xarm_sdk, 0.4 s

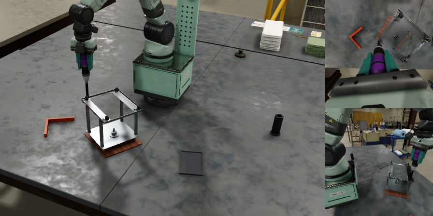R 440 -173 342, 0 0 -100, -21 98 0, 33. Camera 1627 649 1026, -79 -31 -53, -39 92 4
arm.set_servo_cartesian([439.8, -173.5, 342.2, -180.0, 0.0, -168.1])
arm.set_gripper_position(298)

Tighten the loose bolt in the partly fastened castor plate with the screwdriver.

arm.set_servo_cartesian([439.7, -174.0, 336.9, -180.0, 0.0, -168.1])
arm.set_gripper_position(0)
